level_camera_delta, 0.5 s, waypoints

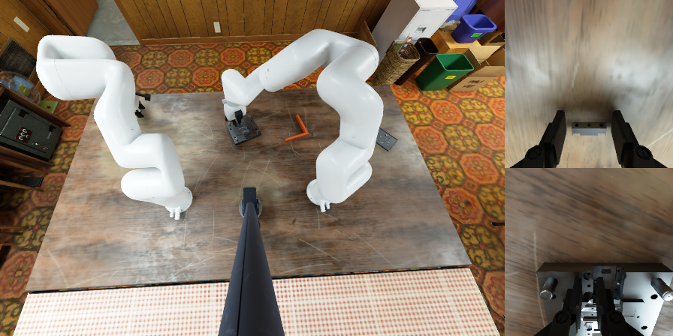R -82 736 551, -1 100 1, 90 0 43, 16. L -629 757 640, 0 100 0, 14 0 -99, 52. Camera 782, 0 93 36, 100 0 0

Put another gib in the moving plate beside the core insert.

R500500500499501500500 L500499500500500500460
